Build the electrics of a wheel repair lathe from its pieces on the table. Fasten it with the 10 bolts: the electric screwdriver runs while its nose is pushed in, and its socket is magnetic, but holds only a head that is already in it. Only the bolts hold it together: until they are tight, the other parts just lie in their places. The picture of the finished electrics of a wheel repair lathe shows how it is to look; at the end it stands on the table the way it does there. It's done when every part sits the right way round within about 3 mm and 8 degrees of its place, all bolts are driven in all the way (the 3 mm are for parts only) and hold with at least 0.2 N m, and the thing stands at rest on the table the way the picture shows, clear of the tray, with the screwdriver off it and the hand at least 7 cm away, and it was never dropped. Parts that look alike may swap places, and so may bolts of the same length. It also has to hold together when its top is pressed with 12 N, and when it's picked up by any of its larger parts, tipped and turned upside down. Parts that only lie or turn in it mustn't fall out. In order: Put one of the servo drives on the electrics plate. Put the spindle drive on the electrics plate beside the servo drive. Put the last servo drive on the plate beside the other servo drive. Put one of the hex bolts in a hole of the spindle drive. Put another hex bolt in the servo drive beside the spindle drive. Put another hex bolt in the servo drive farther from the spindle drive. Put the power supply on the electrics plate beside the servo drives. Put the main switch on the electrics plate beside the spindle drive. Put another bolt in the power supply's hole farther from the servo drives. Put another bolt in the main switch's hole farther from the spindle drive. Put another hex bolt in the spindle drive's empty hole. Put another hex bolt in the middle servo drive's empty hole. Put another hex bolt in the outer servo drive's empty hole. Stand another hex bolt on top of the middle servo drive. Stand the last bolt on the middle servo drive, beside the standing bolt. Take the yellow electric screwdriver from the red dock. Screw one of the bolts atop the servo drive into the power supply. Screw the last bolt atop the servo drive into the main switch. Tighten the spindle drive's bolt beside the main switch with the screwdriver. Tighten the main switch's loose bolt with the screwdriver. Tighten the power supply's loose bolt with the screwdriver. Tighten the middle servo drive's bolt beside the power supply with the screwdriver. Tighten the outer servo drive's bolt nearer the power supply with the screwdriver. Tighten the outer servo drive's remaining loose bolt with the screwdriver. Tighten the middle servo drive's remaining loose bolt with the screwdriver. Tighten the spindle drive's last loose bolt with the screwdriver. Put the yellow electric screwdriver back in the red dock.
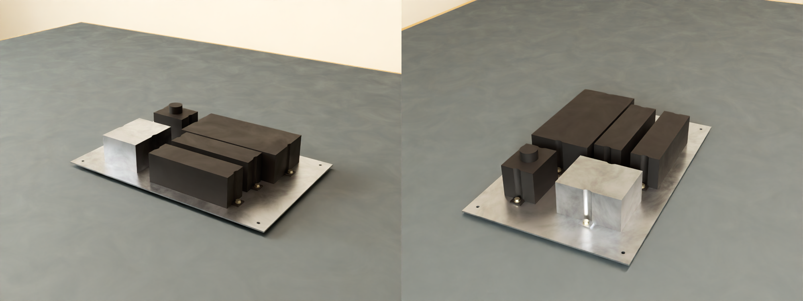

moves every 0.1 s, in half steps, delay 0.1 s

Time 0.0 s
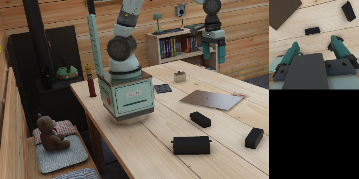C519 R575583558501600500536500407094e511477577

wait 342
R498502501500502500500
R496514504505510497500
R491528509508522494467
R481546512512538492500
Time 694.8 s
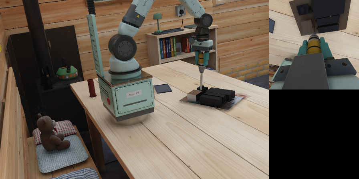C519 R575604622494600504574507433036e526486602

hold
hold
hold
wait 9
R499502498
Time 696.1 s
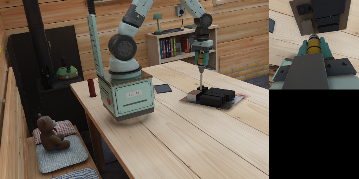C519 R575604622494600504574507433036e526486602

R496506497
R495518498
R494530501
R496536500
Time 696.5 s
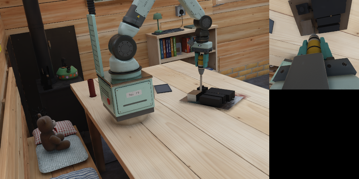C519 R575607622495600504574507433036e527487602

R498536501
R498528501
R498518501
R498508501
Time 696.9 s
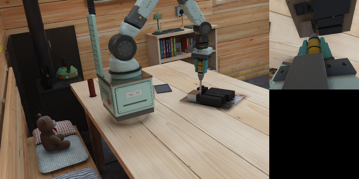C519 R574615622494600504574507433036e531490604

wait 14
R501498502
hold
R501500502
hold
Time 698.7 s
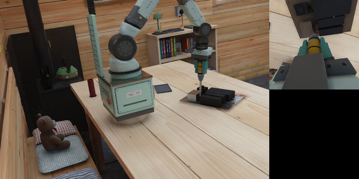C519 R574615622494600504574507433036e532491604

hold
R498500501
R497502499
R499502498
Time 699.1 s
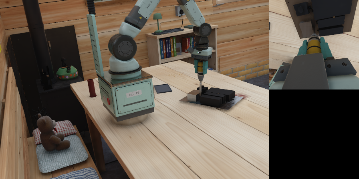C519 R574616622495600504574507433036e532491604

R502502499
R501506502
R500508500
R500508500
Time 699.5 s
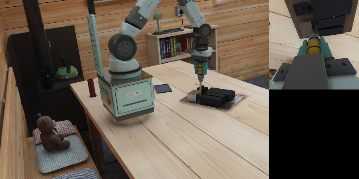C519 R574617622494600503574506433036e533492604

hold
R500498500
hold
hold
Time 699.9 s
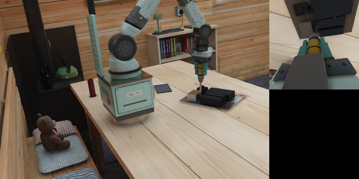C519 R574617622494600504574507433036e533492604

hold
hold
hold
hold
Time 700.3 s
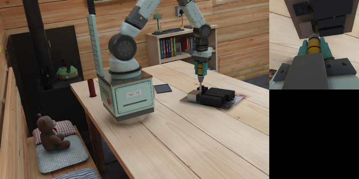C519 R574617622494600504574507433036e533492604

hold
hold
hold
hold
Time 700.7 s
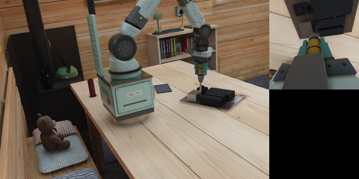C519 R574617622494600504574507433036e533492604

hold
hold
hold
hold
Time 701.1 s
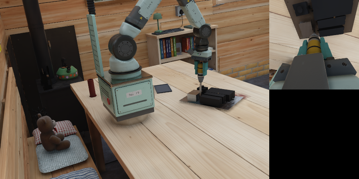C519 R574617622494600504574507433036e533492604

hold
hold
R501502502
R501504502
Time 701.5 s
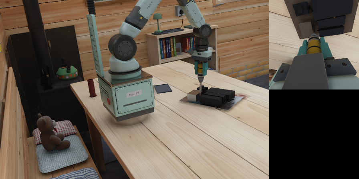C519 R574617622494600504574507433036e533492604

R498508501
R500508500
R500506500
hold
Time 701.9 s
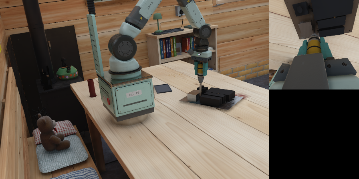C519 R574618622494600503574507433036e534492605

hold
hold
hold
hold
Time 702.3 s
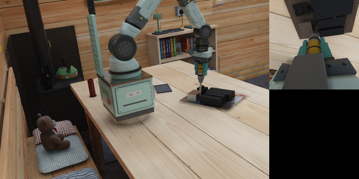C519 R574618622494600504574507433036e534493604

hold
hold
hold
hold
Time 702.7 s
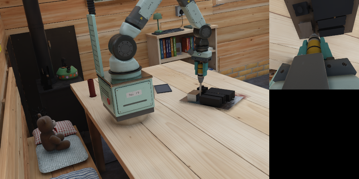C519 R574618622494600504574507433036e534493604

hold
hold
hold
R500506500
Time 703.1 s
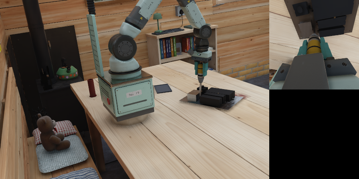C519 R574618622494600504574507433036e534493604

hold
hold
hold
R498506501
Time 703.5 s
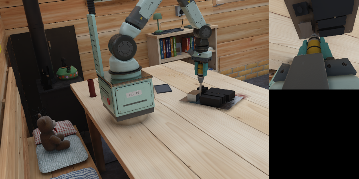C519 R574618622494600504574507433036e534493604

hold
hold
hold
hold
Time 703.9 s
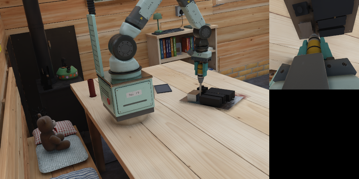C519 R574619622494600503574507433036e534493605

R500506500
hold
hold
R498506501
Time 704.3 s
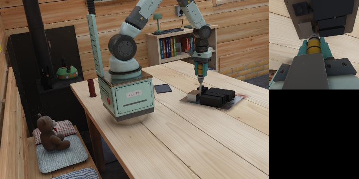C519 R574619622494600504574507433036e534493605

hold
hold
hold
hold
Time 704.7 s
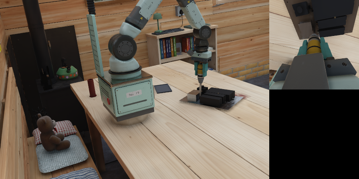C519 R574619622494600503574506433036e534493605

R500506500
hold
hold
hold
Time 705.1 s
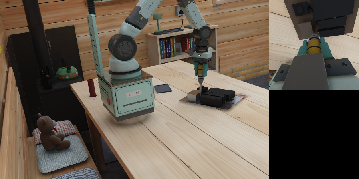C519 R574619622494600503575506434036e534493605

R500506500
hold
hold
hold
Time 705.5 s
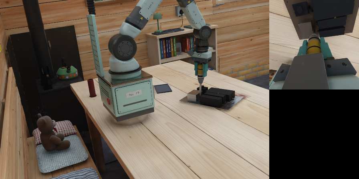C519 R574619622494600503574507433036e534493605

hold
R498506501
hold
hold
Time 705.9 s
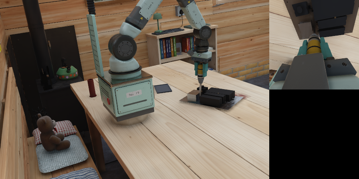C519 R574619622494600503574507433036e534493605

hold
hold
hold
hold
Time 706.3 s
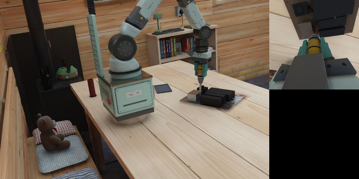C519 R574619622494600503574506433036e534493605

hold
hold
Re510504484
hold
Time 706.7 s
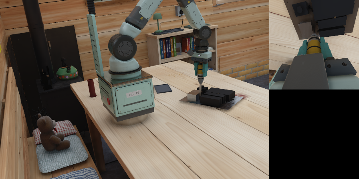C519 R574619622494600503574506433036e534493605

hold
hold
hold
hold
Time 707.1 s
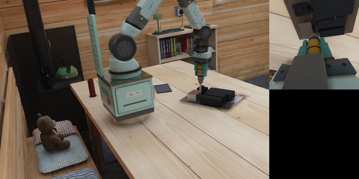C519 R574619622494600503574506433036e535493603

hold
hold
hold
hold
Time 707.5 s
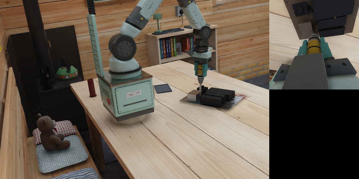C519 R574619622494600503574506433036e535493603

hold
hold
hold
hold
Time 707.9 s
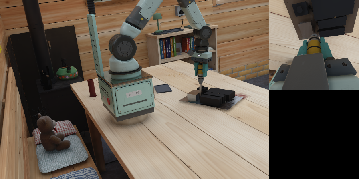C519 R574619622494600503574506433036e535493603

hold
hold
hold
hold
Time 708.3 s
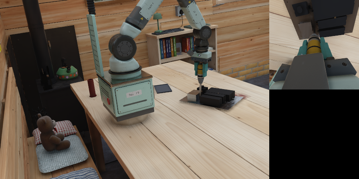C519 R574619622494600503574506433036e535493603

hold
hold
hold
hold
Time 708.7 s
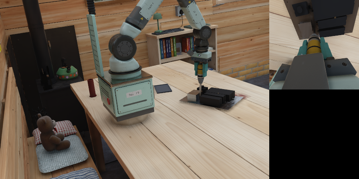C519 R574619622494600503574506433036e535493603

hold
hold
hold
hold
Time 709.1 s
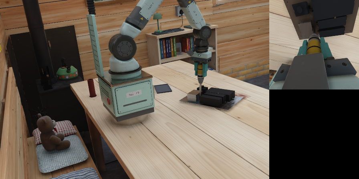C519 R574619622494600503574506433036e535493603

hold
hold
hold
hold
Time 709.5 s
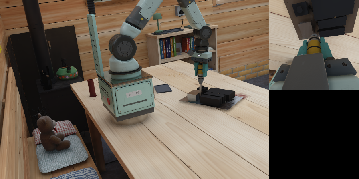C519 R574619622494600503574506433036e535493603

hold
hold
hold
hold
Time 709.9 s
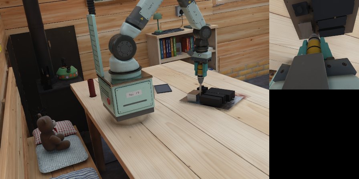C519 R574619622494600503574506433036e535493603

hold
hold
hold
hold
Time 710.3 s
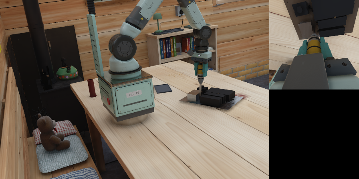C519 R574619622494600503574506433036e535493603

hold
hold
hold
hold
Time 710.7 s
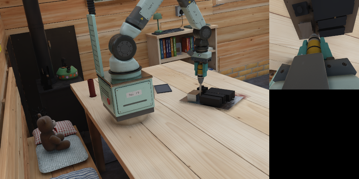C519 R574619622494600503574506433036e535493603

hold
hold
hold
hold
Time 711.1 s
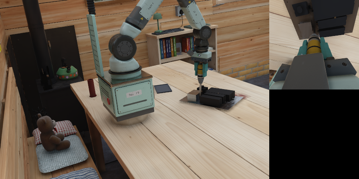C519 R574619622494600503574506433036e535493603

hold
hold
hold
hold
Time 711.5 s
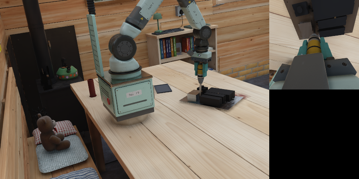C519 R574619622494600503574506433036e535493603

hold
hold
hold
hold
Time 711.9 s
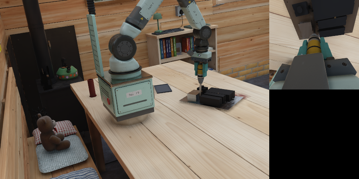C519 R574619622494600503574506433036e535493603

hold
hold
R500504500
R500500500
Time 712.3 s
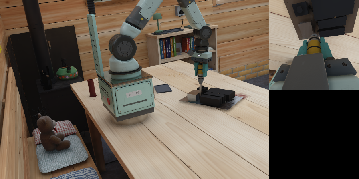C519 R574619622494600503574506433036e535493603

R500494500
R500492500
R499486498
R501470497
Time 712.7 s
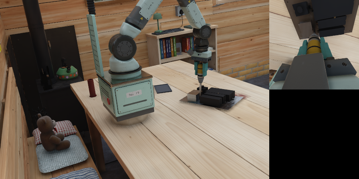C519 R574618622494600503574506433036e534493603

R501458497
R502454499
R504454498
R513460496
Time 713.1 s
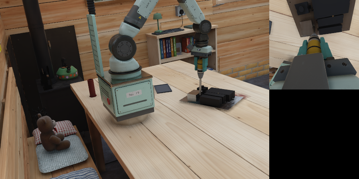C519 R574612622495600504574507433036e530488601

R530468492497500499500
R550472484496500496500
R565472479496500496500
R567472478497500495500
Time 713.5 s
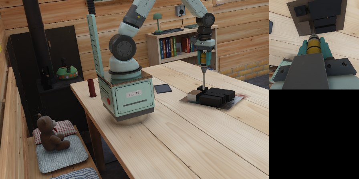C519 R580603620496600502574504433036e528487600

R558476482497500495500
R544488485
R530498489498500496500
R517500494
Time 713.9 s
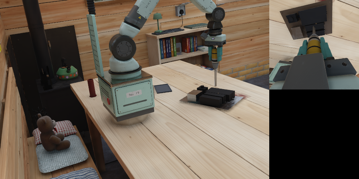C519 R593599616499600500574501433036e532490599

hold
hold
hold
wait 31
R500502500
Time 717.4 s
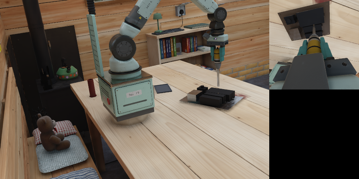C519 R595599615500600500574500433036e533490599

R499506498
R498514496501500502500
R498520496
R500524500
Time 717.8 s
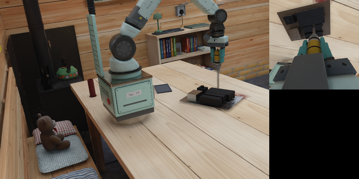C519 R595601615499600500574501433036e534491599

R501528502
R501526502
R502516499
R502508499
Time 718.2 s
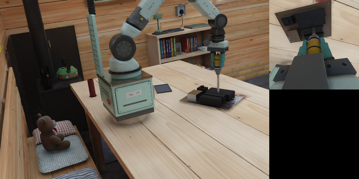C519 R595607615499600500574501433036e537494599

hold
hold
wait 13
R498498501
R497496499499500498500
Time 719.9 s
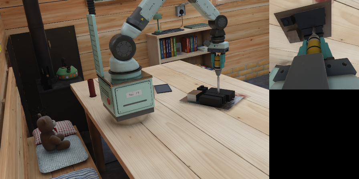C519 R595608615499600500574501433036e537495599

R497498499
R498502501
R500506500
R499508498
